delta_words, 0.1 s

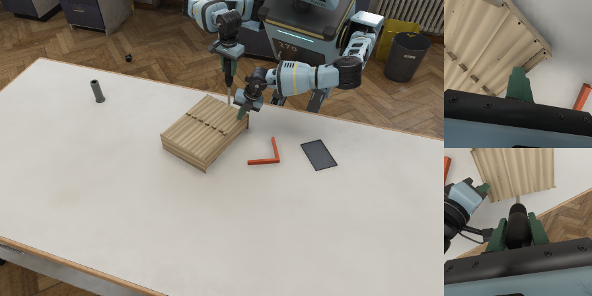R 12 832 1141, 0 100 -1, -80 0 60, 36. L 55 996 1046, -34 94 4, 93 34 -11, 0. Base. Camera 1107, -1 75 66, 100 2 0

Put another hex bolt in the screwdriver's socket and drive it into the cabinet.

R right 1 down 1 close 36 L right 0 B500500500
